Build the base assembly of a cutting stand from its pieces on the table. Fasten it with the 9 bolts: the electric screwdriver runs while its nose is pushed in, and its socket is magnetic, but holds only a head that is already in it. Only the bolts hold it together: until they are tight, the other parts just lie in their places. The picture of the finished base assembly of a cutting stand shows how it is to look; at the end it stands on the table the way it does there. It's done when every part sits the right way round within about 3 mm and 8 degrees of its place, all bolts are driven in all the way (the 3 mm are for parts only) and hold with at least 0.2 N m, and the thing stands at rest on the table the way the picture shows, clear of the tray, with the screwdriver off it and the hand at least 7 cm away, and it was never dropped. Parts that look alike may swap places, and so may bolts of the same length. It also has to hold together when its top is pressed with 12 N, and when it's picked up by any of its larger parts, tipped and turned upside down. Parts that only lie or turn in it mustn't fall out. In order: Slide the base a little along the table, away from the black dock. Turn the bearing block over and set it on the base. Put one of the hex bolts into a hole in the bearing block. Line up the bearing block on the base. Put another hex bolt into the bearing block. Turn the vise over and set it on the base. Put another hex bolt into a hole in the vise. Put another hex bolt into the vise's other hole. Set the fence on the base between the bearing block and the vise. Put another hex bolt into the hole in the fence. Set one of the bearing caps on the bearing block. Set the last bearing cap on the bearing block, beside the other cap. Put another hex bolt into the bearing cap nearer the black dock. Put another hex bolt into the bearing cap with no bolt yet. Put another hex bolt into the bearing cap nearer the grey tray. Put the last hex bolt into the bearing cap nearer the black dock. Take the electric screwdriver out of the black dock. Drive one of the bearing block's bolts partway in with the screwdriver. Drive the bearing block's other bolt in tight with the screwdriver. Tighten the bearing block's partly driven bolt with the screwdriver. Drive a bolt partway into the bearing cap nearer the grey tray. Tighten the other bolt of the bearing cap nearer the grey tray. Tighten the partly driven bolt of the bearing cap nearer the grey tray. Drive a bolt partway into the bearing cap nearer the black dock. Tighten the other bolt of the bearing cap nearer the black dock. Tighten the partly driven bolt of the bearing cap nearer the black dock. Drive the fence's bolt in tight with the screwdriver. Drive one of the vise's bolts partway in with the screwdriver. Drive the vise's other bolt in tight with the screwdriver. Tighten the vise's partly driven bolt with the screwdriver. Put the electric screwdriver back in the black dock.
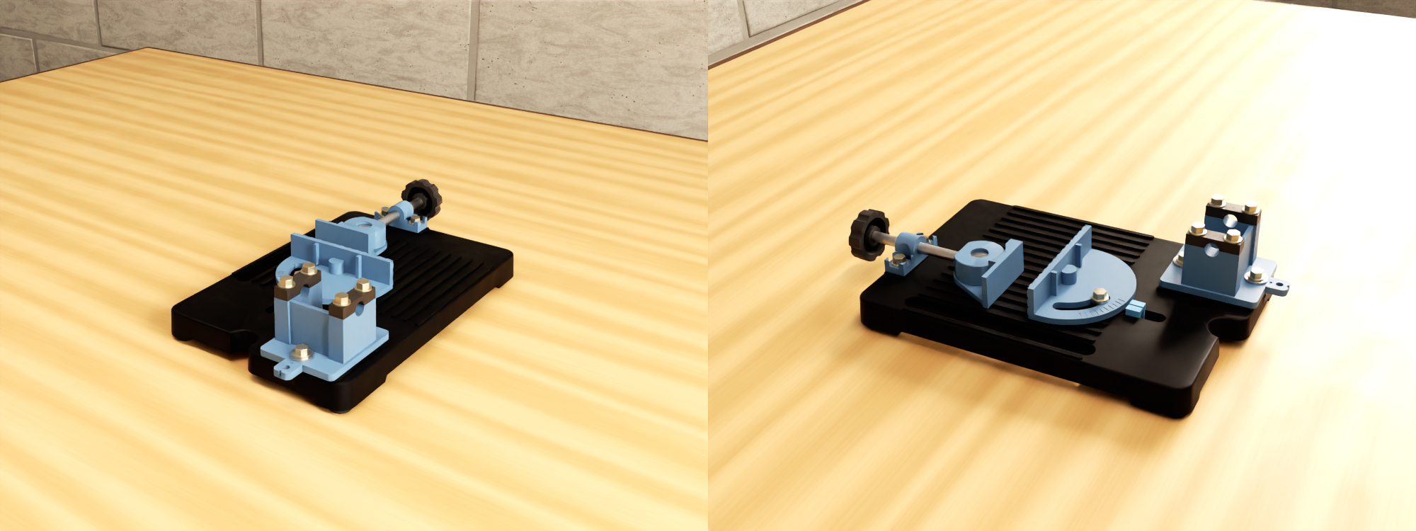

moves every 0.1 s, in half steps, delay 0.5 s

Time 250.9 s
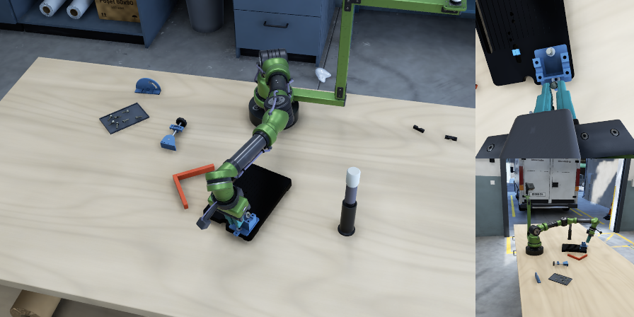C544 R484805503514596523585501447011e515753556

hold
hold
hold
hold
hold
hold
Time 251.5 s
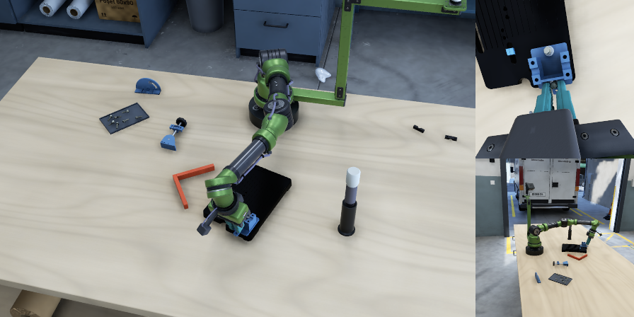C544 R484809503515596524585500447011e515756556

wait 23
R500502500497500499500
R500504500495500498500
R499504498
R499504498
R500504500501500502500
R499502503503500503500
R501502502503500501500
R500500500500502496500
R502500499498502494500
R501500497495502498500e508504499
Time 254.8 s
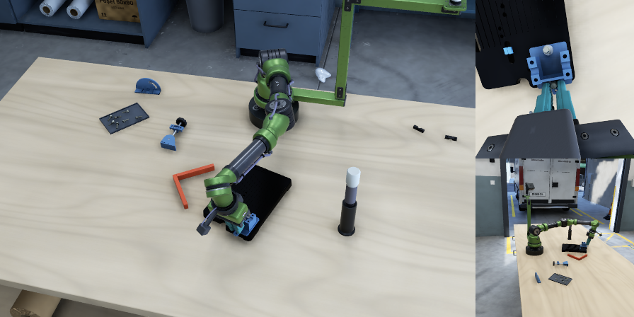C544 R484810502516596522585498447011e516756556

R501500497498500501500
R499500498501498504500
R498500501502498506500
R499500503501498504500
R499502503500500500500
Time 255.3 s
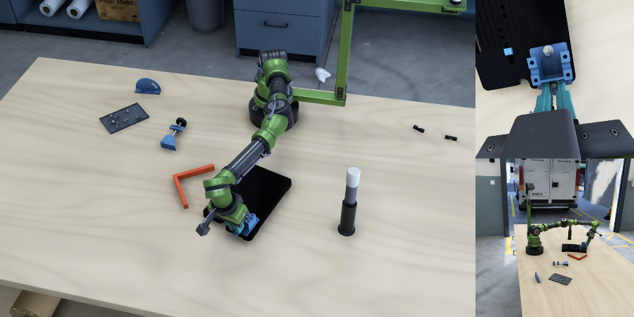C544 R484810503517596522584497446011e516757556

R500502500
R500502500499500498500
R502504499
R500504500
R500506500
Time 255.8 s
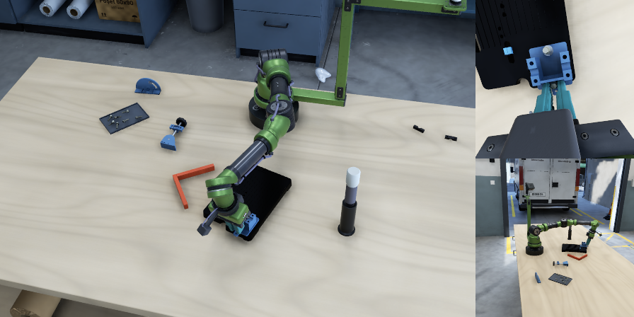C544 R484810503514596522585500447011e517757556

R500508500
R500508500
hold
hold
hold
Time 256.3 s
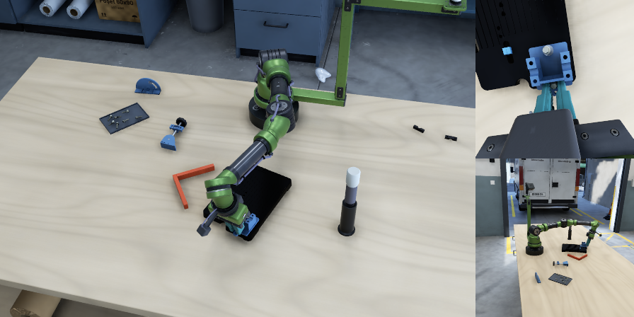C544 R484811503515596522585499447011e517758556

hold
hold
hold
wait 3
R500500500500500500514
R500500500500500500504
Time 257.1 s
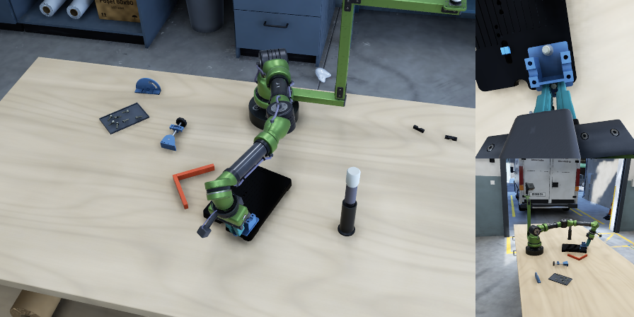C544 R484812503515596522585499447011e517758556

hold
hold
hold
hold
hold
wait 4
